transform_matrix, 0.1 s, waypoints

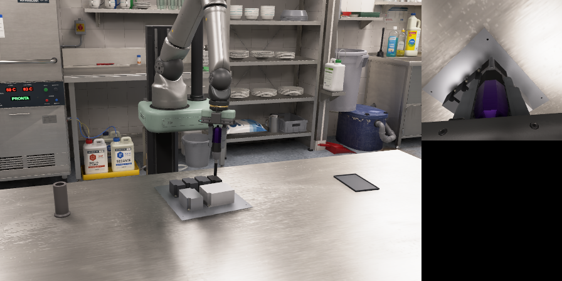R 409 78 153, 9 -6 -99, 52 85 -1, 31. Base. Camera 1755 -408 595, -91 31 -29, 32 95 2
matrix: -0.847 0.525 0.089 0.409 0.521 0.851 -0.064 0.078 -0.109 -0.008 -0.994 0.153; gripper: 0.031
base: 0.000 0.000 0.000

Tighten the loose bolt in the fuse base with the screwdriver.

matrix: -0.946 0.311 0.086 0.408 0.307 0.950 -0.065 0.078 -0.102 -0.036 -0.994 0.152; gripper: 0.000
base: 0.000 -0.001 0.000
